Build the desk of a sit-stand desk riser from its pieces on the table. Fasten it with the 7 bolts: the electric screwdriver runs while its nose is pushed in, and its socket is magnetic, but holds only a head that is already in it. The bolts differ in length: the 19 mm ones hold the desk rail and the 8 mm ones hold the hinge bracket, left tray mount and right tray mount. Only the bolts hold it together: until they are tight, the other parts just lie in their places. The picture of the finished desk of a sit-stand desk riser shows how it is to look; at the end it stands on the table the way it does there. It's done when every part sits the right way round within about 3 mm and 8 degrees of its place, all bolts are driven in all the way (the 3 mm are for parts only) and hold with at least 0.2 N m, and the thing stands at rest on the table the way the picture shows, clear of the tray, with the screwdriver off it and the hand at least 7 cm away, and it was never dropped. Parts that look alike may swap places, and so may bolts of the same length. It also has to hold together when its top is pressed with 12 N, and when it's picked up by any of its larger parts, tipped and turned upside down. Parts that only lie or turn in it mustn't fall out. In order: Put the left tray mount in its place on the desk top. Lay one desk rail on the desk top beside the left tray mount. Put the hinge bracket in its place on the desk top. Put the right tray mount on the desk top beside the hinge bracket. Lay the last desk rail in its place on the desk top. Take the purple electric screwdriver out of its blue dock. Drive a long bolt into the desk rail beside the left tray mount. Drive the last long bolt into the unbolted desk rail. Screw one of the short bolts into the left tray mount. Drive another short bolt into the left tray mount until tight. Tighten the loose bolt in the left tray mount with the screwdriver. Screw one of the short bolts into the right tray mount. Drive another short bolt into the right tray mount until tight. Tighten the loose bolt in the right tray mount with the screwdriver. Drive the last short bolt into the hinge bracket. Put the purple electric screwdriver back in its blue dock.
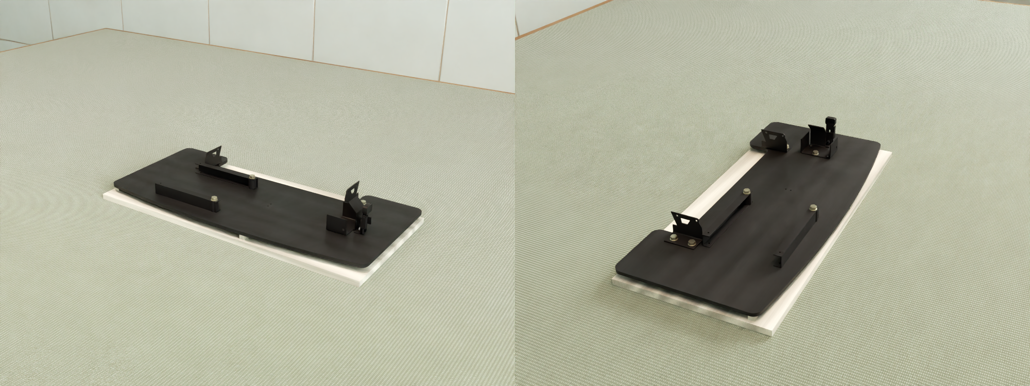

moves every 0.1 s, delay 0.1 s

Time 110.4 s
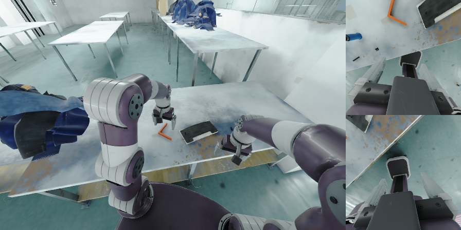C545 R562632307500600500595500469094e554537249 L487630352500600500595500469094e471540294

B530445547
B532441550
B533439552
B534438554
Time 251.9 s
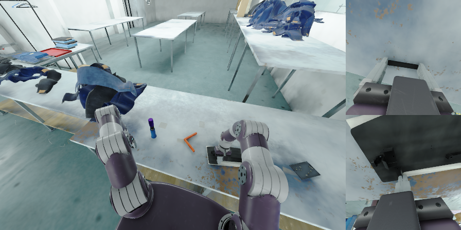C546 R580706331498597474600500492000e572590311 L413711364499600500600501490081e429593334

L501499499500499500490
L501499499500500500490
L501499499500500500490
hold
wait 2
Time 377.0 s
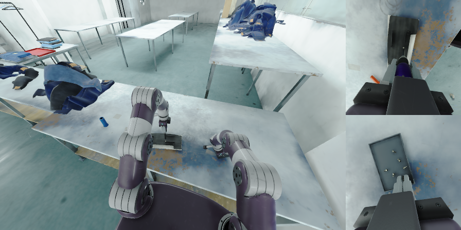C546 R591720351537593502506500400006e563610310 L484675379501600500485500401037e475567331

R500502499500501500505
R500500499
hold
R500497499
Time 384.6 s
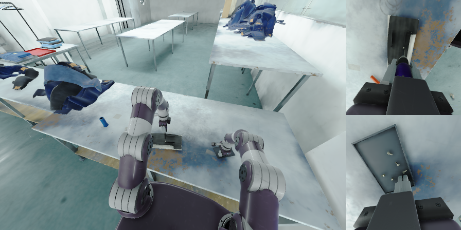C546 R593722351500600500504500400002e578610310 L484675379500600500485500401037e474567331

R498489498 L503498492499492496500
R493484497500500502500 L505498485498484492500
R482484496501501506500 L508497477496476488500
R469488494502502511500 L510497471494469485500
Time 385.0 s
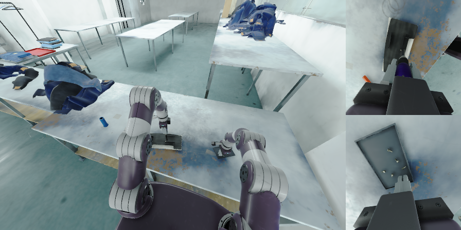C546 R589717350497600500504501400002e577605310 L486675374511599498507497400037e472565329

R457491491502503515500 L512496468491465483500
R450492489502504517500 L512496467488464483500
R447492489502504518500 L512496467485465483500
R447492489502504519500 L512496467483465483500
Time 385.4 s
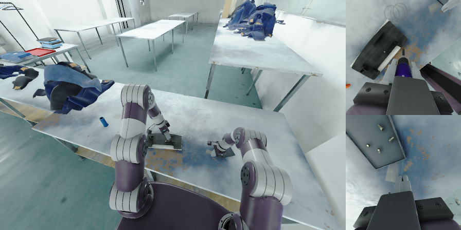C546 R570714347475597504498504400002e573600308 L491674361536593495552475418037e467561326

R446492489501504520500 L513495467481466483500
R446492489501504520500 L513495468480469484500
R446491489501504520500 L512496471479472485500
R447491489501504519500 L511497476482477488500
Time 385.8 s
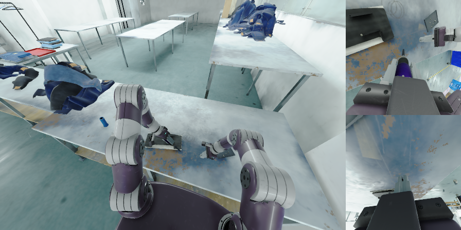C546 R547711343451587507491503400002e568600306 L497673348559580493572443460037e462562326

R450491490501504518500 L510502484488486492500
R457492492501503516500 L509505490494493496500e500508511
R471490496501501510500
R484491498500500505500 L502500498499499499500
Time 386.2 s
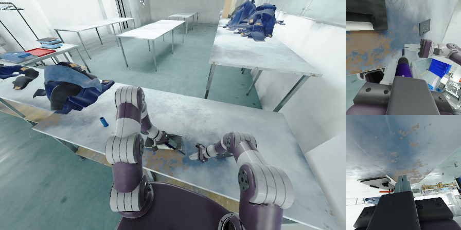C546 R529709340435575510486502401002e563603306 L500676344566575493572435477037e462566329

R493494499500500502500
R498497499
hold
hold
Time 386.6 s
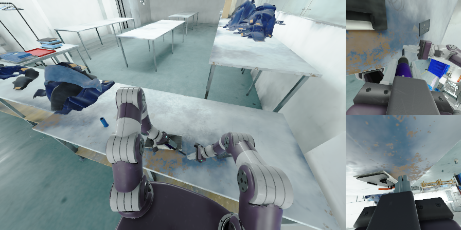C546 R528708340433574510486501401002e563602306 L500676344566574492571434477037e462566329

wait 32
R500499499
R497495500
R493490501
R492489501
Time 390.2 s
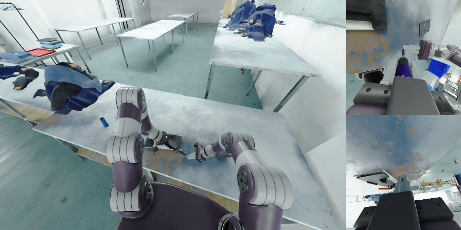C546 R526706340434574510486502401002e561600305 L500676344566574492572434477037e462566329

R493490500
R495493500
R497495500
R498496499
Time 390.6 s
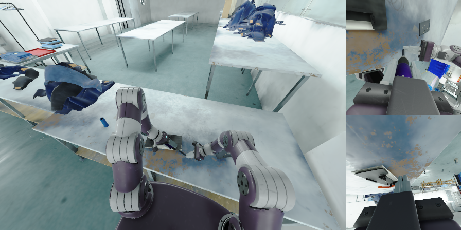C546 R524703341434574510486501401002e560598305 L500676344566574492571434477037e462566329

R498497499
R498497499
R498496499
R497495499
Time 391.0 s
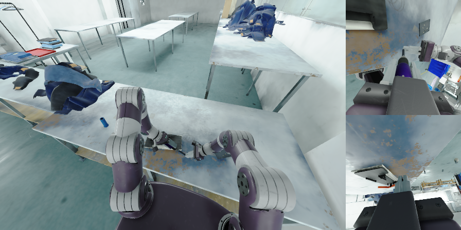C546 R523703341434574510486501401002e559597305 L500676344566574492571434477037e462566329

hold
R498496499
hold
hold
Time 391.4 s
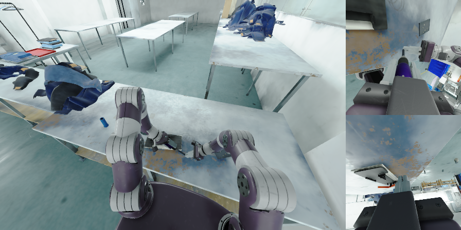C546 R523702341434575510486501401002e559597305 L500676344566574492571434477037e461566329

hold
hold
hold
R500499500
R501500500
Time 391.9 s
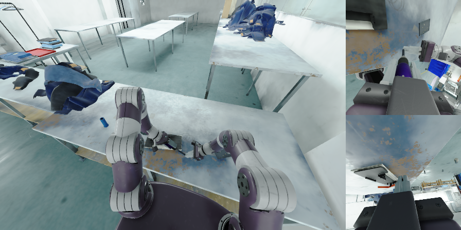C546 R523702341434574510486501401002e559597305 L500676344566574492571434477037e462566329

hold
R500499499
hold
hold
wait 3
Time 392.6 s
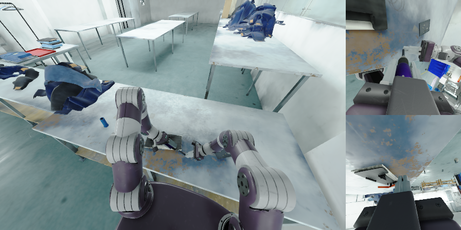C546 R523703341434574510486501401002e559597305 L500676344566574492572434477037e462566329

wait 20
R499497499
R498496499
R497496499
R497496499
R498496500
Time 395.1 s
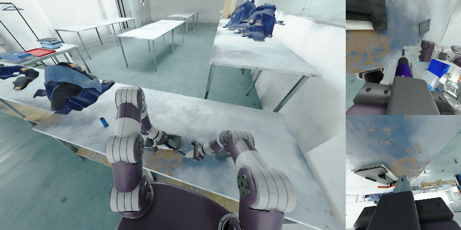C546 R523702341434575510486501401002e559597305 L500676344566574492572434477037e462566329

hold
hold
hold
hold
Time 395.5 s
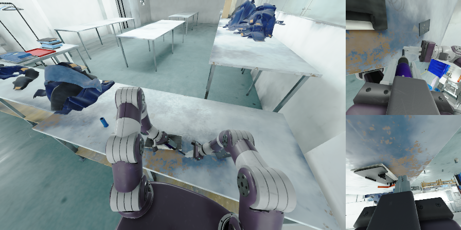C546 R523702341434574510486501401001e559596305 L500676344566574492572434477037e462566329

R499498499
R501500499
R502501499
hold
hold
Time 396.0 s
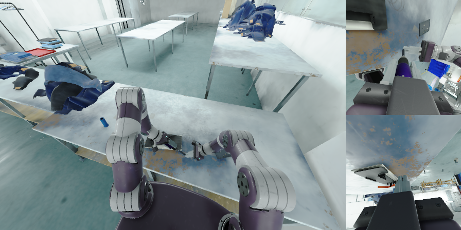C546 R523702341434574510486501401001e559597305 L500676344566574492572434477037e462566329

hold
hold
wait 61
R500500499500500500515
R500500499500500500508
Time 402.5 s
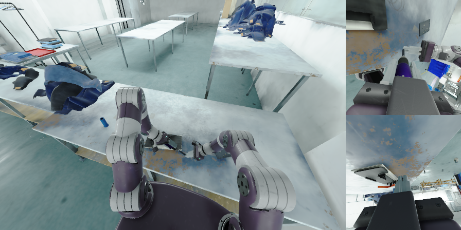C546 R523702341434574510486501401003e559597305 L500676344566574492572434477037e462566329

hold
hold
R502499499 L498497499
R507499499 L493491500
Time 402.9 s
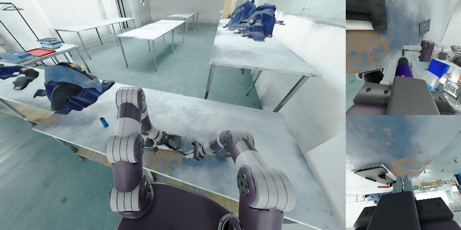C546 R523703341434574510486501401009e560597305 L500676344566574492571434477037e462566329

R511499502500502500500 L489487502502502501500
R505499510500504500500 L490489510506506504500
R495500520500506500503 L491494521510511508500
R485502533500510500503 L492499533514518512500
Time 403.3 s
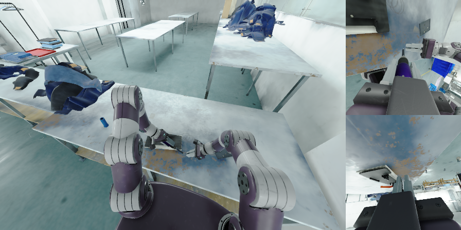C546 R525703346434574513481501402010e560599306 L496672349561579493573440466036e461563327

R480504543500513499503 L492502541517523514500
R476504548500514499496 L492502545518526516500
R475503549500515500494 L491501546517528516500
R475502549501516501500 L491500547516529517500
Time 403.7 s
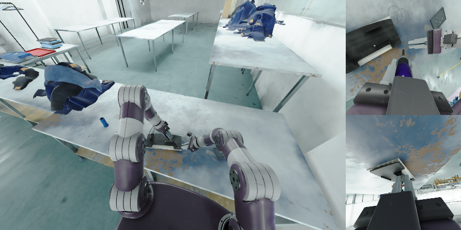C546 R515705365438575524463500407003e552605311 L492674367539592494563468429037e466564329

R476502549502515501495 L491500547514530517500
R476502550502515501500 L491499547511531518500
R477503549502515502500 L492500544509530517500
R479505543502514502500 L493500539507527515500
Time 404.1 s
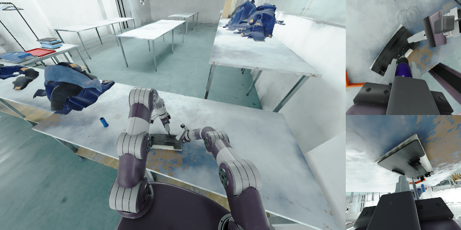C546 R506706383443574536447500415000e546612314 L488674384516599496534491407037e471570334

R484507533502511502500 L494502530505521512500
R491510519 L497507518503513508500
R497512507501503500500 L500510507502506504500
R500508501 L501506501
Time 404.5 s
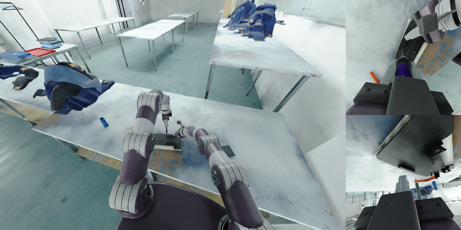C546 R500712395446573543437499423000e541626316 L486678396500600499509499400037e476580339

R500501499
L501498498
hold
hold
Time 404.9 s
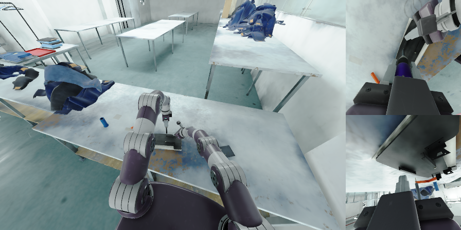C546 R500712396447572544436500423000e540627316 L486679396500600500509500400037e476580340

hold
hold
hold
hold
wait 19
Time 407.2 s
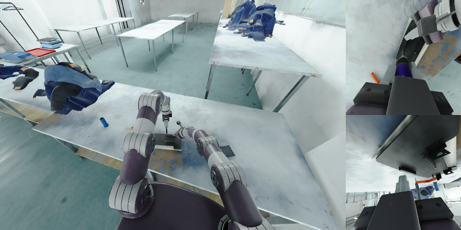C546 R500712396447572544436500423000e540627316 L486679396500600500509500400037e476580340

hold
hold
hold
hold
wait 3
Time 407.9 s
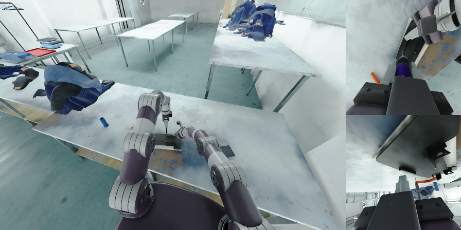C546 R500712396447572544436500423000e540627316 L486679396500600500509500400037e476580340

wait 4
L500499498
L499503498
L498505497
L499504497
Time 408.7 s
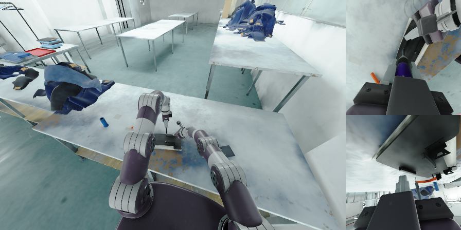C546 R500712396447572544436500423000e540627316 L486680396500600500509500400037e476581340

L500502498
L500501498
L500500498
hold
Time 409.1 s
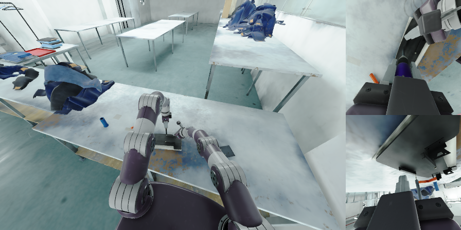C546 R500712396447572544436500423000e540627316 L485682395500600500509500400037e476582340

L501498499
L501498499
hold
hold
L501499498
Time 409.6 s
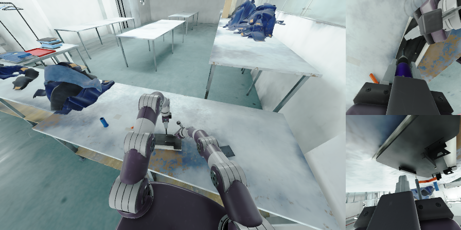C546 R500712396447572544436500423000e540627316 L485682395500600500509500400037e476582340

L501502499
L501504499
L501504499
L501502499
